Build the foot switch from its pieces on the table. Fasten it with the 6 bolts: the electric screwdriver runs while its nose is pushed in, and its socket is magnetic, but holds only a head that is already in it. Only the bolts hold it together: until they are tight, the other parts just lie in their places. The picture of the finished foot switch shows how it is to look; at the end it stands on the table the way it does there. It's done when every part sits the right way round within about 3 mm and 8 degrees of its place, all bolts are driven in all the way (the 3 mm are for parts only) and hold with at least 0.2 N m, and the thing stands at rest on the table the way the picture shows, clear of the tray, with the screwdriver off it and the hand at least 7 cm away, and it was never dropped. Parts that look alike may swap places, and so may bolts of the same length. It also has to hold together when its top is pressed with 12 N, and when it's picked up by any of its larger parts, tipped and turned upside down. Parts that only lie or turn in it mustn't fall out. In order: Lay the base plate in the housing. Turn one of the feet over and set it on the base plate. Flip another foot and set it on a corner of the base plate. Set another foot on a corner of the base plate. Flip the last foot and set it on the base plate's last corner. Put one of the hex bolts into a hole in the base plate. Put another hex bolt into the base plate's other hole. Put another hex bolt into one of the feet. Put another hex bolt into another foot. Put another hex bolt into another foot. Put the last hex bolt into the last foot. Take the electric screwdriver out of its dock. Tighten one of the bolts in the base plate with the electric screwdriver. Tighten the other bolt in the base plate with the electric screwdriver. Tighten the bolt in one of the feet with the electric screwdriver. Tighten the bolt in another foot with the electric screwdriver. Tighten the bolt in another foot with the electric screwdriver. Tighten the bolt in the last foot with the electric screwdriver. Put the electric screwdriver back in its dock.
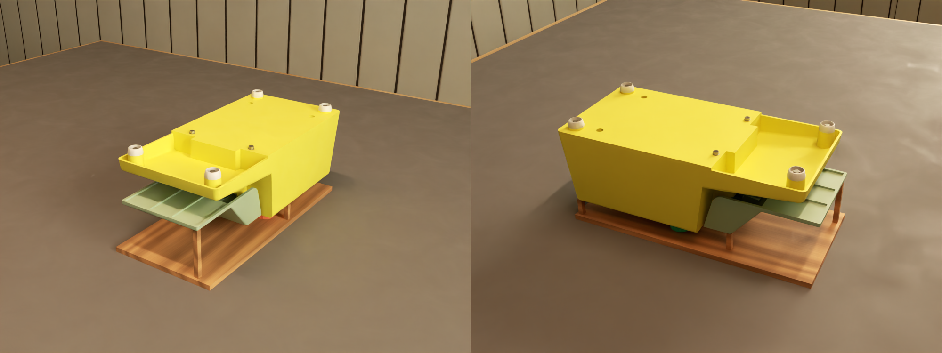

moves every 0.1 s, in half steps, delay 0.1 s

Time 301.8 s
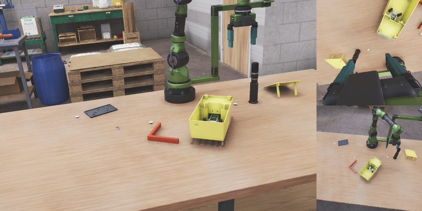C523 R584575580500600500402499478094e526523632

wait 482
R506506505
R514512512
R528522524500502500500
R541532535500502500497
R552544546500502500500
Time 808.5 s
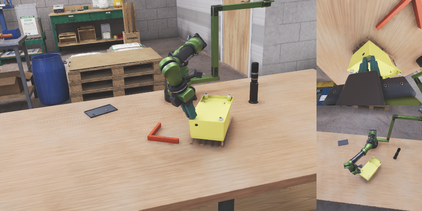C523 R521624511533591523444500583011e532568570

hold
hold
hold
hold
hold
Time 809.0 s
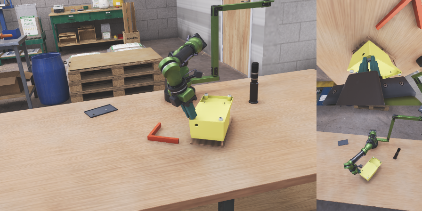C523 R521624511533591523444500583011e532568570

hold
hold
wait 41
R500498500
R500490500
R500478500498498501500
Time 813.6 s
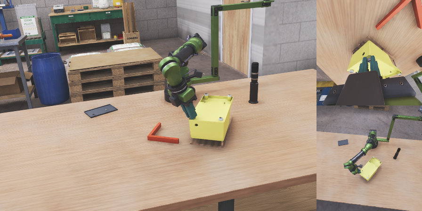C523 R521623511533591523444500583011e532568570

R498464501497496502500e503486508
R495444504490490503500
R491426504485484504500
R485412506480480507500
R480404510477478509500
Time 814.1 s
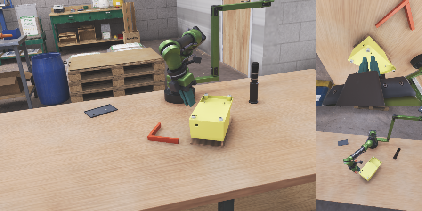C523 R519609512529594518436505577011e532561573

R478402517477476509500
R476404521477476509500e503446545
R473404525477476509500
R471404529477476509500
R471406534477476509500
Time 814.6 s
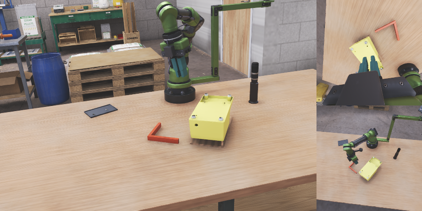C523 R513582517518598501420514558011e532546585

R470408537478476511500
R467410539480478510500
R462416543480478510500e487464552
R459422548481480512500
R458426554483480510500
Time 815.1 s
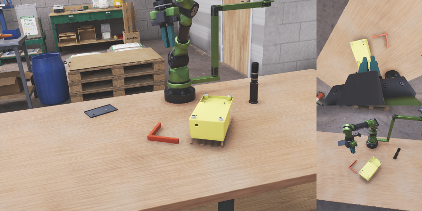C523 R504558528510598484408515536011e529533601

R453428557482480509500
R450432560484480509500
R447440562484480509500
R445448563484482509500
R440454567486482508500
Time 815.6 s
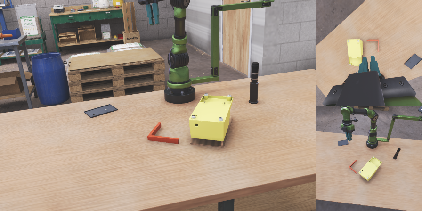C523 R490539544506595469402511516011e521525618

R437460569486482508500
R437466567488484507500
R446472558489486506500
R457478547492490506503
R471486531494492505500
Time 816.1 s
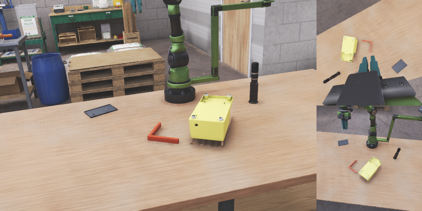C523 R474530561506591459400506500011e513522632

R485492516
R493498508
hold
hold
hold
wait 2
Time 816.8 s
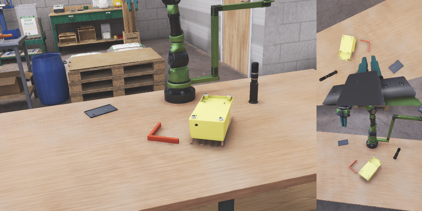C523 R471528565505590457400505497014e512522635

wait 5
R496498505498498501500
R488494517497496502500
R477492529495494504500
R465492541494492505500e482502533
R455494553492488506500
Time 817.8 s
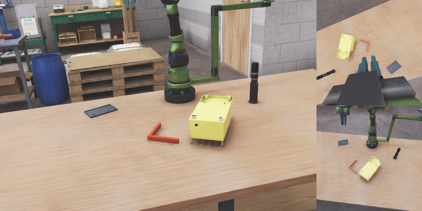C523 R468527569505589455400502494014e511522637

R445500563490486507500e465506551
R432508573489484506500
R421520578489482506500
R414534582489480506500
R408554581491476504500
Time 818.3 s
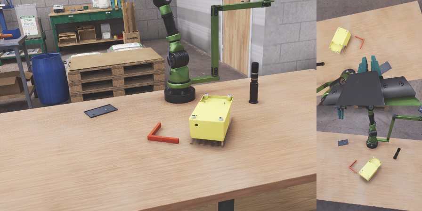C523 R450529588508585448402495479014e501524651

R406576578492474503500
R405598570493472500500
R409618562494470499500e422556546
R420638550496468498500
R431652538496466495500e422568526
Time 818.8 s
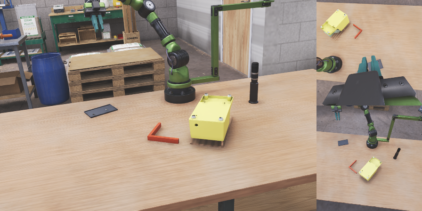C523 R425555607522581446412493454014e480537667

R445662526497464492500
R462666516497462492500
R478666507497462492500e436576501
R493660500498462491500
R508650497498464491500
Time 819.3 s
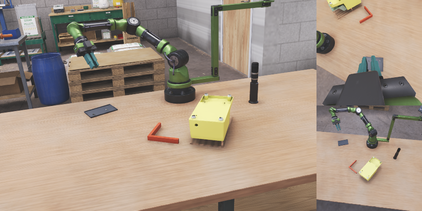C523 R414599612546576455433497426014e460558671

R516636495497466490500
R521618494496468491500
R524598495497474492500
R523576498498480494500
R518554497499484496500
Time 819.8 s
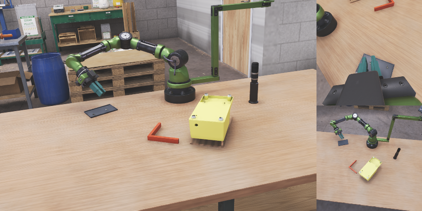C523 R419632611564570469457499410014e449576667

R512534499499490498500
R504514499
R500504500500500500500
hold
hold
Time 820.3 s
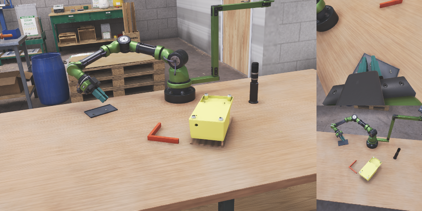C523 R421639610567569473463499407014e447581666

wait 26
R501502502500498500500
R501508502
R501518502500496500500
R500528503500496500500
R500534503500494500503
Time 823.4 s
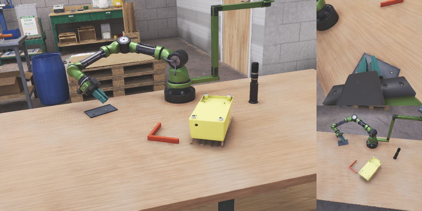C523 R421640611568569474465499406014e446582666

R500536503500494500500
R501532502500494500500
R501526502
R501518502500498500496
R498512501
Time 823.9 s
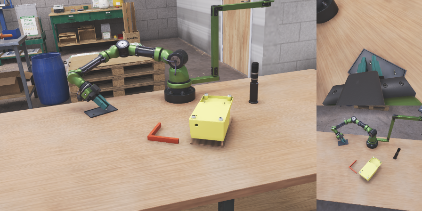C523 R422649611569569477469499405017e445586664

hold
R500502500501500502506
hold
R500502500500500500500
hold
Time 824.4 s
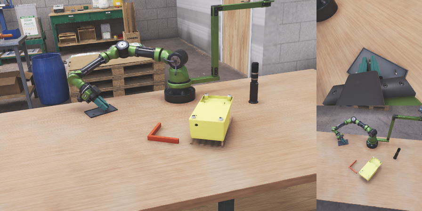C523 R421650611569569478470500405013e444587664

hold
hold
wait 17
R503498500
hold
R500500500
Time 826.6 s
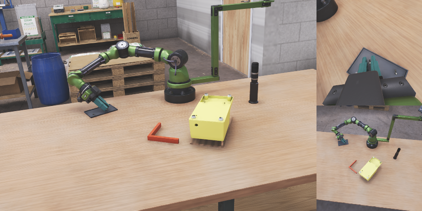C523 R422650611569569478470500405013e444587664

R499502498
R500502500500500500487
R500502500
hold
hold
hold
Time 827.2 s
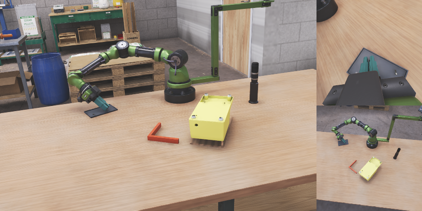C523 R422650611569569478470500405006e444587664

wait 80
R500500500
R502496499
R506486498501502502500
R516474495504504499500e509472508
R530462493509506498500
R544450489513508500500
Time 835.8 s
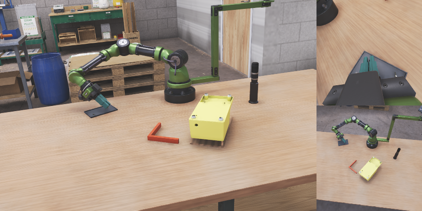C523 R424646611569569478468502405006e445584665

R556440485516512501500
R567436483519514498500
R574434482520514497500
R576432481522514499500
R574432480520516500500
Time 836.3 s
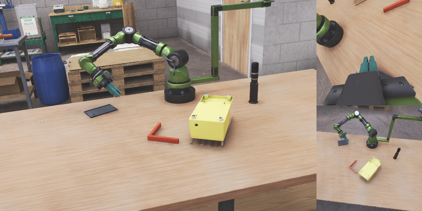C523 R441630606566573482457517412006e453569672

R573432481519516498500
R574432482519516498500
R576432481520516500500
R576432481520516500500
R574432482520516500500
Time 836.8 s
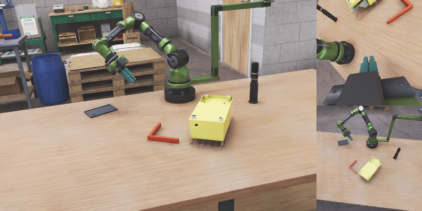C523 R462612601562577486443532424006e466552673

R574434482520516500500
R574434480520518500500
R574438475520518500500
R573450468521518502500e565452467
R573466461522520503500
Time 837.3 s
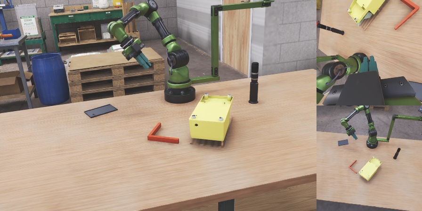C523 R482594595559580491431544442006e483536669

R573482451526522505500
R573494444529524506500
R574504442530526507500
R577510443529528509500
R581510452528528511500
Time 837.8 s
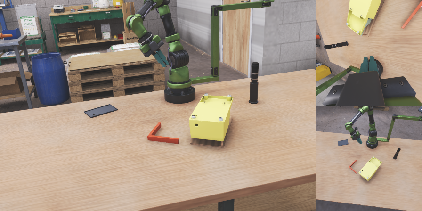C523 R502592581553585500418551472006e499525653

R586510461528530511500
R592510469527530510500
R594514475527530513500
R591520475528532514500
R589528472528534514500
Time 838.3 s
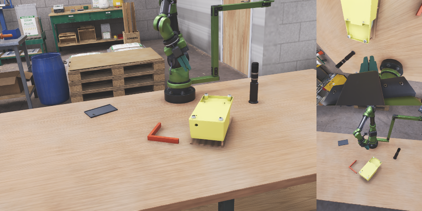C523 R527596572544589510410543509006e509522641

R583538471528538514500
R582546469529540516500
R579550466528542517500
R575552464526542518500
R572552466524540519500
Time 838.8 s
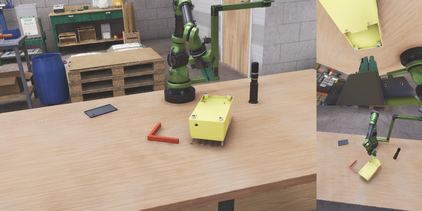C523 R549608564535591521416521551006e524523625

R565550469520536517500e572530446
R552544476515528514500
R537534483510520510500
R519524488506510505500
R506514495501504502500
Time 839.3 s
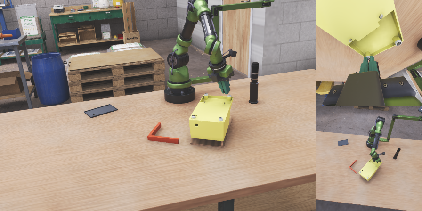C523 R563619558529592527432500573006e541531612

R502506499500502500500
hold
hold
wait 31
R503500500
R504502502
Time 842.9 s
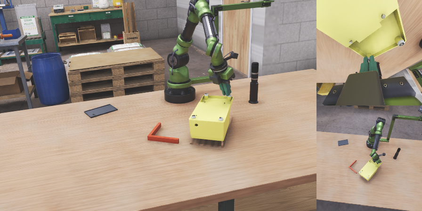C523 R564621557530592527432500574006e542532610

R505504504
R506506505
R506506505
R506506505
R502508503
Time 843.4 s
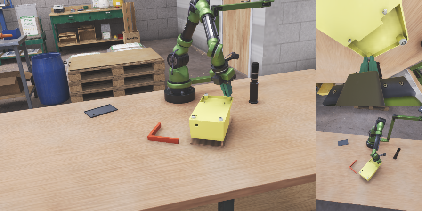C523 R565622558530592527432500574006e543532611

R501508502
hold
R501502502
R500502500
R500502500
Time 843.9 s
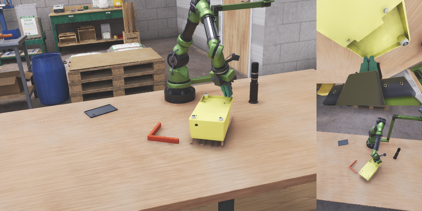C523 R566623559530592527432500574006e543532610

hold
hold
hold
hold
hold
hold
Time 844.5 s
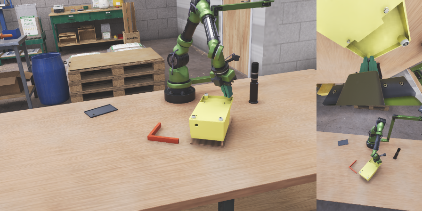C523 R566623559530592527432500574006e543532610

hold
hold
hold
hold
hold
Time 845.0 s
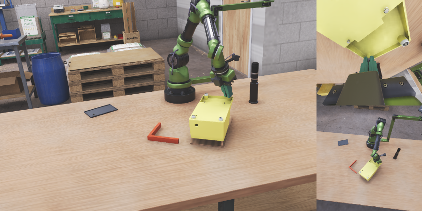C523 R566623559530592527432500574006e543532610

hold
hold
hold
hold
hold
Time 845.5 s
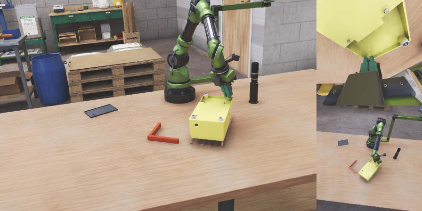C523 R566623559530592527432500574006e543532610

R500500500500500500514
R500500500500500500505
hold
hold
hold
